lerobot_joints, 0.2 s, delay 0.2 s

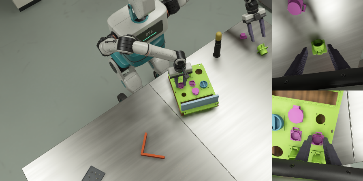R joints 134 -2 -134 94 -38 55 83, 425 -3 63, 1 0 -100, -40 -92 0, 34. L joints 117 94 -109 90 -83 66 -22, 485 564 89, 54 -11 -84, 27 96 5, 62. Torso joints 207. Base. Camera 1211 -631 1663, -49 21 -85, 58 80 -14
{"right_j1.pos": 134.3, "right_j2.pos": -1.7, "right_j3.pos": -134.3, "right_j4.pos": 94.2, "right_j5.pos": -37.8, "right_j6.pos": 55.4, "right_j7.pos": 83.2, "right_grip.pos": 27, "left_j1.pos": 116.8, "left_j2.pos": 94.0, "left_j3.pos": -108.7, "left_j4.pos": 90.0, "left_j5.pos": -82.9, "left_j6.pos": 65.8, "left_j7.pos": -21.8, "left_grip.pos": 48, "t1.pos": 206.7, "forward.pos": 0.0, "left.pos": 0.0, "turn_left.pos": 0.0}

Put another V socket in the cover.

{"right_j1.pos": 132.0, "right_j2.pos": -0.8, "right_j3.pos": -133.1, "right_j4.pos": 94.0, "right_j5.pos": -40.7, "right_j6.pos": 55.7, "right_j7.pos": 84.9, "right_grip.pos": 18, "left_j1.pos": 116.9, "left_j2.pos": 93.9, "left_j3.pos": -108.6, "left_j4.pos": 90.0, "left_j5.pos": -82.9, "left_j6.pos": 66.0, "left_j7.pos": -21.8, "left_grip.pos": 48, "t1.pos": 205.5, "forward.pos": 0.0, "left.pos": 0.1, "turn_left.pos": 0.0}
